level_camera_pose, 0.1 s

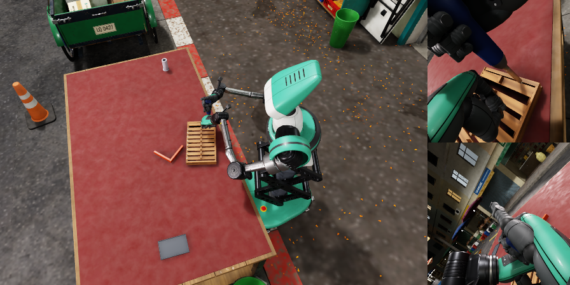R -43 1355 1161, 19 -10 -98, -98 -9 -18, 0, tips 67 95 80, 21 43 80, 5 37 75, -12 34 69, -28 43 73. L -55 1517 1153, 1 100 0, 83 -1 -57, 0, tips 21 -44 80, 17 -47 124, 6 -43 74, -9 -40 66, -23 -39 60. Base. Camera 1579, -1 83 56, 100 2 0
R489839540519490402402491482000t500500500i500500500m500500500r500500500l500500500 L486879538501600500583499443000t500500500i500500500m500500500r500500500l500500500 B500500500

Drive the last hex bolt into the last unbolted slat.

Rt498501500i500500495m500502493r500502495l500501500 Lt499500501i500498500
